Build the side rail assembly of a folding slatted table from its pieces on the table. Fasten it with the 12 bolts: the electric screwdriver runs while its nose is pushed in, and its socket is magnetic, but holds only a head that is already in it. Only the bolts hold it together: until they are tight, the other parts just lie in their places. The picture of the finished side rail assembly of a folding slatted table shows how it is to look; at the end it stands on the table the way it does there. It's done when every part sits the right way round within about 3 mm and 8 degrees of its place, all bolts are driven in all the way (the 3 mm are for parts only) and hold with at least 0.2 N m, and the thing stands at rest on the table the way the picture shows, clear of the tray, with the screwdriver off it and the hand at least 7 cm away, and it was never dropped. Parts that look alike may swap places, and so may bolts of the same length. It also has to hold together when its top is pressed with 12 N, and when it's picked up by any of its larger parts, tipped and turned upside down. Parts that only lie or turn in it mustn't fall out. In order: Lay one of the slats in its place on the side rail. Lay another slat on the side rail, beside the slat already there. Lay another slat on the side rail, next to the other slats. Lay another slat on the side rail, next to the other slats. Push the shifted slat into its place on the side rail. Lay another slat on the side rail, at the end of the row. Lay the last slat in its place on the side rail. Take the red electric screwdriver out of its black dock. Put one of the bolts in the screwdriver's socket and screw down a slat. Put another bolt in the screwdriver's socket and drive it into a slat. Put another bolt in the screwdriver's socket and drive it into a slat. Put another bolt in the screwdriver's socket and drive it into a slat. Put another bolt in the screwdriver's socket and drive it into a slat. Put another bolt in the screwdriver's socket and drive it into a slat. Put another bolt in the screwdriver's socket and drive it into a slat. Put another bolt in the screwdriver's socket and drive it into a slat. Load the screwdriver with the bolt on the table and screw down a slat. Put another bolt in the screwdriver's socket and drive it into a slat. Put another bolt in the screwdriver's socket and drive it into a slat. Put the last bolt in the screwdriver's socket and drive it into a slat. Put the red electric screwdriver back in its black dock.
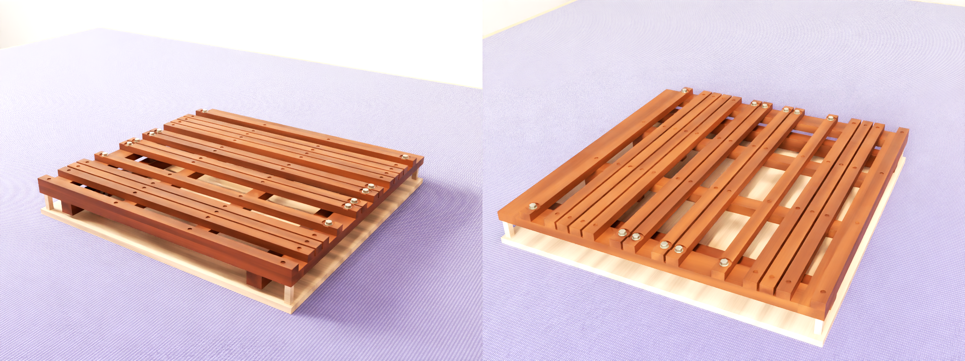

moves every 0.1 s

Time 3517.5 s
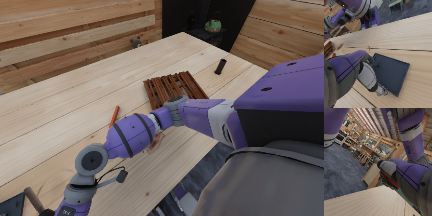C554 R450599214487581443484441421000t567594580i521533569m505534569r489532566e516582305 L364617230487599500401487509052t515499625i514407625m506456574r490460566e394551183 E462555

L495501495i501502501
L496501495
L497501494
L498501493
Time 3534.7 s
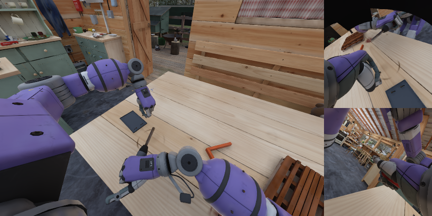C543 R470603273441581497419441493000t567594580i521533569m505534569r489532566e575586235 L480598341487599496431494573000t518459606i519447607m507455563r490457556e417548316 E536543

L524487494503483504500
L523486495503484504500
L523486495503484504500
L522487495504485504500
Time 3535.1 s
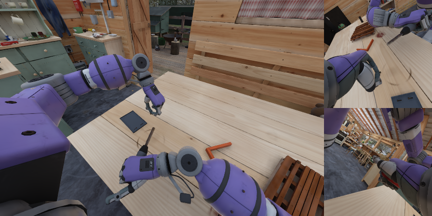C543 R470603273441581497419441493000t567594580i521533569m505534569r489532566e575586235 L490593339481598497417486554000t518459606i519447607m507455563r490457556e419547318 E536543

L522487495504485504500
L521487495503486503500
L519488496503487503500
L514491498503490502500
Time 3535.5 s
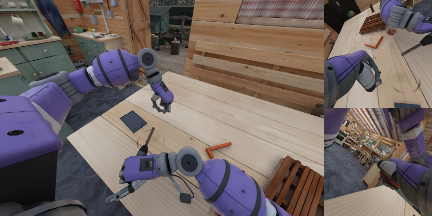C543 R470603273441581497419441493000t567594580i521533569m505534569r489532566e575586235 L499587337476597498409478534000t518459606i519447607m507455563r490457556e423547320 E536543

L508495498502495501500
L503498499501498500500
hold
hold
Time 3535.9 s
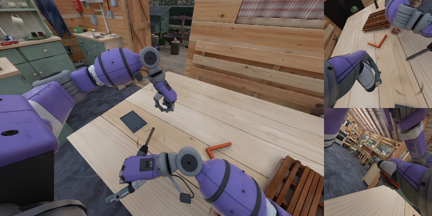C543 R470603273441581497419441493000t567594580i521533569m505534569r489532566e575586235 L501586336476597499407477529000t518459606i519447607m507455563r490457556e424547321 E536543

hold
hold
hold
hold
hold
hold
hold
hold
hold
hold
hold
Lt500495497
hold
hold
hold
hold
hold
hold
hold
hold
hold
hold
hold
hold
hold
hold
hold
hold
hold
hold
hold
Li501506496
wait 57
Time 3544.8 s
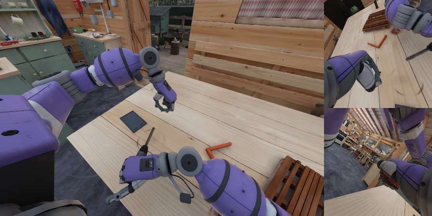C543 R470603273441581497419441493000t567594580i521533569m505534569r489532566e575586235 L501586336476597499407477529000t518459606i519447607m507455563r490457556e424547320 E536543

R503499505500500497500
R506498512498500494500
R511496521496501491500
R514495527495502489500
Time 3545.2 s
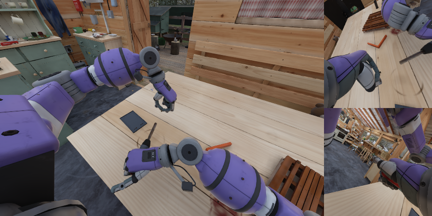C543 R474602279449586493414448496000t567594580i521533569m505534569r489532566e576582240 L501586336476597499407477529000t518459606i519447607m507455563r490457556e424547321 E536543

R515495529496502488500
R514495528496502489500
R509496521
R506498515500500497500
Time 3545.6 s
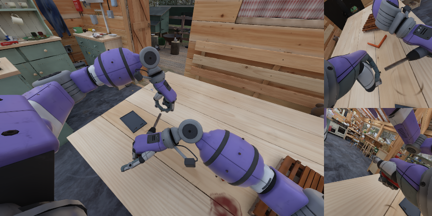C543 R479601289459590490409458500000t567594580i521533569m505534569r489533566e575574248 L501586336476597499407477529000t518459606i519447607m507455563r490457556e424547320 E536543

R503499507
hold
hold
hold
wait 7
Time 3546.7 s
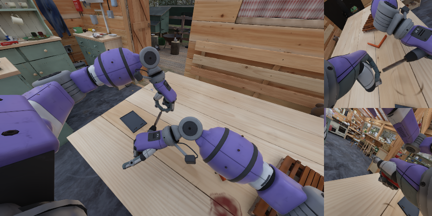C543 R479601291459591490409459500000t567594580i521533569m505534569r489533566e575573249 L501586336476597499407477529000t518459606i519447607m507455563r490457556e424547320 E536543

R501499501500500500500
hold
R500500500
hold
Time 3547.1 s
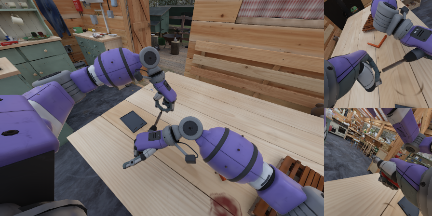C543 R480601291459591489409459500000t567594580i521533569m505534569r489533566e574573249 L501586336476597499407477529000t518459606i519447607m507455563r490457556e424547320 E536543

hold
hold
hold
hold
hold
hold
hold
hold
R500499500
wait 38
L499500498
L499500496
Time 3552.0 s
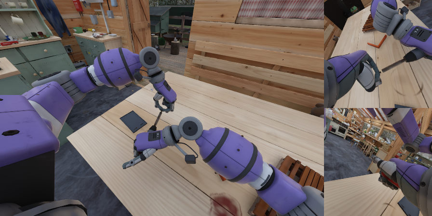C543 R479601291459591489409459500000t567594580i521533569m505534569r489533566e574573249 L500586336476597499407477529000t518459606i519447607m507455563r490457556e424547320 E536543

L499500496
hold
hold
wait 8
Lt499495498
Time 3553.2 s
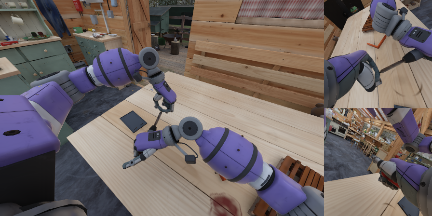C543 R479601291459591489409459500000t567594580i521533569m505534569r489533566e574573249 L500586335476597499407477529000t518459606i519447607m507455563r490457556e423547320 E536543

hold
hold
hold
hold
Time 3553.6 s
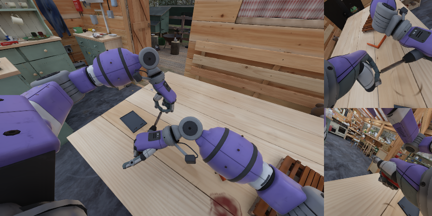C543 R479601291459591489409459500000t567594580i521533569m505534569r489533566e574573249 L500586335476597499407477529000t517459606i519447608m507455563r490457556e423547320 E536543

hold
L500500499
L499500497
L499500497
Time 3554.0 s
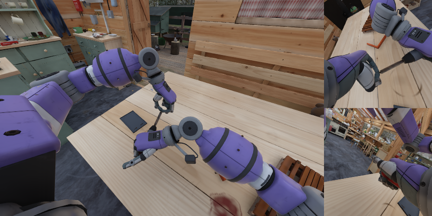C543 R479601291459591489409459500000t567594580i521533569m505534569r489533566e574573249 L500586335476597499407477529000t517459606i519447608m507455563r490457556e423547320 E536543

Lt501496498
hold
hold
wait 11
Lt501497499i501503498
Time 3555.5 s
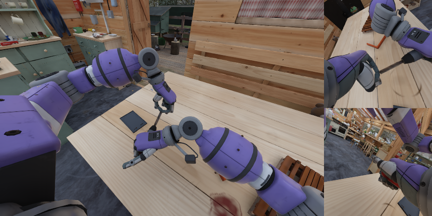C543 R479601291459591489409459500000t567594580i521533569m505534569r489533566e574573249 L500586334476597499407477529000t517459606i519447608m507455563r490457556e422547320 E536543

Lt500499500i500501500
Lt500501500i500499500
Lt500502500i500498500
Lt500503500i500497500
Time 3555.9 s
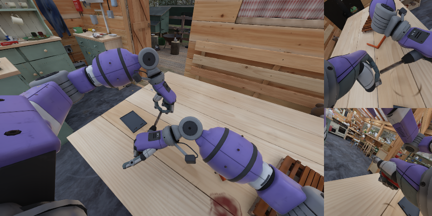C543 R479601291459591489409459500000t567594580i521533569m505534569r489533566e574573249 L500586334476597499407477529000t517460606i519446608m507455563r490457556e422547320 E536543

Lt500503500i499496500m500500502r500501502
L500500499t500503500m500501506r500501505
Lm500502507r500501505
Lt500504500i499497500m500501507r500501505
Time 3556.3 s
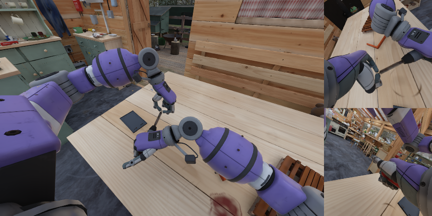C543 R479601291459591489409459500000t567594580i521533569m505534569r489533566e574573249 L500586334476597499407477529000t517463606i518442608m507457568r490458560e422547320 E536543

Li500497500m500500505r500501505
Lr500501504
Li500499500m500500502r500501503
Lm500500502
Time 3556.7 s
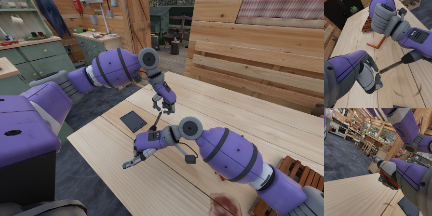C543 R480601291459591489409459500000t567594580i521533569m505534569r489533566e574573249 L500586334476597499407477529003t517466606i518439608m507457574r490460566e422547320 E536543

hold
hold
hold
hold
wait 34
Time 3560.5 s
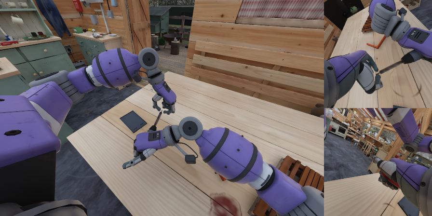C543 R479601291459591489409459500000t567594580i521533569m505534569r489533566e574573249 L500586334476597499407477529004t517466606i518439608m507457574r490460566e422547320 E536543

hold
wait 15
R499500495 L502500505
R497500488 L506499511
R502498481501503501500 L511501506500498497500
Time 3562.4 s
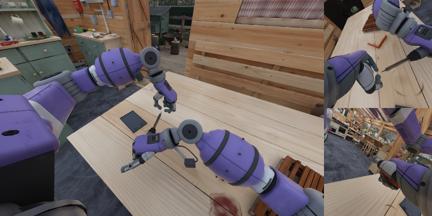C543 R479601287459591490409459500000t567594580i521533569m505534569r489533566e575574248 L502586337476597498407478529004t517466606i518439608m507457574r490460566e424547321 E536543

R511494476501507504500 L514504492502495493500e493499497
R524488474501512508500 L513506476503492489500
R536483475501517511500 L511507464503490486500
R544480477500520514500 L509508463501491487500
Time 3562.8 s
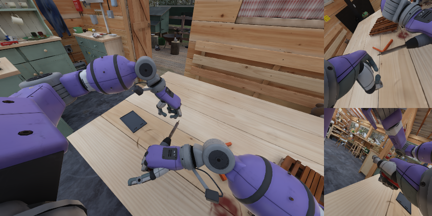C543 R490595277447585500417447518000t567594580i521533568m505534569r489532566e589576231 L508589326492600500402492517004t517467606i518439608m507457574r490460566e418547317 E536543

R546479477499521516500 L507506470500493490500
R544480478497519517500 L504503483500496494500
R544481477496518517500
R544481477496518518500
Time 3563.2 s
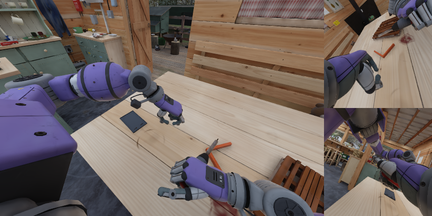C543 R508586268430569515441431542000t567594580i521533568m505534569r489532566e600576198 L509590320500600500401500512004t517467606i518439608m507457574r490460566e413546314 E536543

R544480477495517519500
R544479479494515520500
R543480480494514520500
R544481480493513521500
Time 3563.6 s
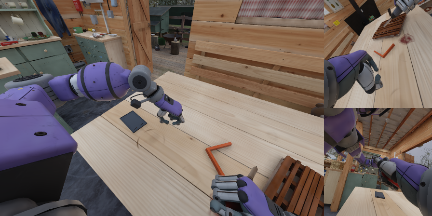C543 R526577260417549527473423558000t567594580i521533568m505533569r489532566e598570168 L509590320500600500401500512004t517467606i518439608m507457574r490460566e413546314 E536543

R545482480493512522500
R546482480492511523500e490470460
R544481479492509523500
R540482480493508522500e502458479
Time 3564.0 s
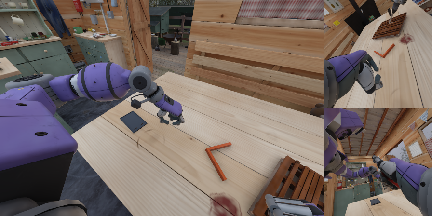C543 R545568251410525536508428569000t567594580i521533568m505533569r489532566e595556151 L509590320500600500401500513004t517467606i518439608m507457574r490460566e413546314 E536543

R535483484494506520500e501466485
R532484487494504517500e490487483
R536483485493504519500
R542482481492504522500
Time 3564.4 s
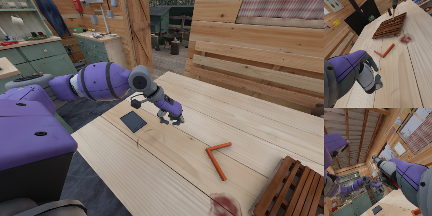C543 R559560245409504540531441575000t567594580i521533568m505533569r489532565e592547143 L509590320499600500401499513004t517467606i518439608m507457574r490460566e413546314 E536543

R545480479491503524500
R546480479491501525500
R542487481492500524500
R537498483493499521500
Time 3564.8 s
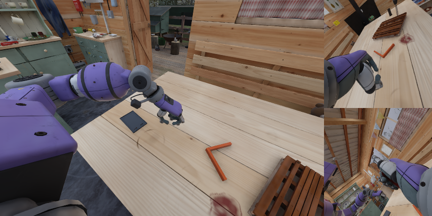C543 R576553237412478542548465581000t567594580i521533568m505533569r489532565e584546136 L509590320500600500401499513004t517467606i518439608m507457574r490460566e413546314 E536543

R526510488496499514500
R513519494499500506500
R505522499
R502520500
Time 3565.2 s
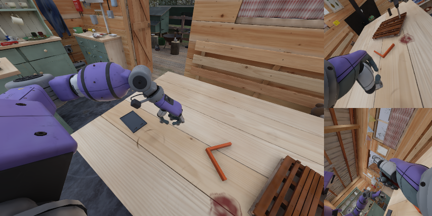C543 R582560235414470542550472582000t567594580i521533568m505533569r489532565e587545138 L509590320499600500401499513004t517467606i518439608m507457574r490460566e413546314 E536543

R501513499
R500506499499500500500
hold
R500499500499500499500
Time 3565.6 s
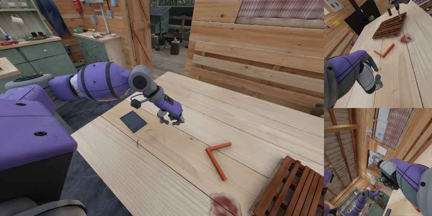C543 R582563235414470542550473582000t567594580i521533568m505533569r489532565e588546139 L509590320499600500401499513004t517467606i518439608m507457574r490460566e413546314 E536543

R500499500
hold
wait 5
E491502
E469505
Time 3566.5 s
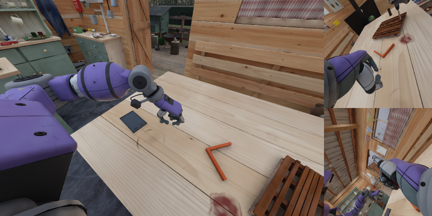C543 R582563235414471543550472582000t567594580i521533568m505533569r489532565e588546139 L509590320499600500401499512004t517467606i518439608m507457574r490460566e413546314 E535543

E437509
E403514
E375517
E356520
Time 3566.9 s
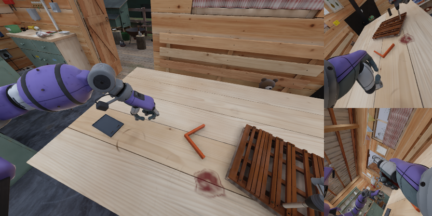C546 R577561256406471518526472593000t567594580i521533568m505533569r489532565e609544166 L484589319499600500401499485004t517467606i518439608m507457574r490460566e393545287 E516546

E346521
E348521
E361519
E383516
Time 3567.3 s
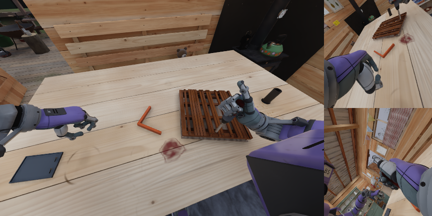C551 R547560300414471458465472590000t567594580i521533568m505533569r489532565e627543247 L436588294499600500430499429004t517467606i518439608m507457574r490460566e382544214 E479551

E415512
E450507
hold
hold
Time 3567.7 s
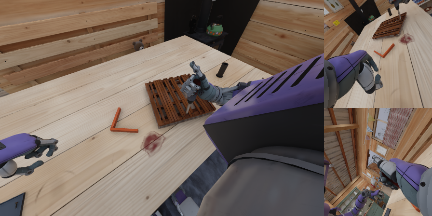C554 R516560311434471430436472572000t567594580i521533568m505533569r489532565e610543289 L413587266500600500459499409004t517467606i518439608m507457574r490460566e391543172 E462554

hold
hold
hold
hold
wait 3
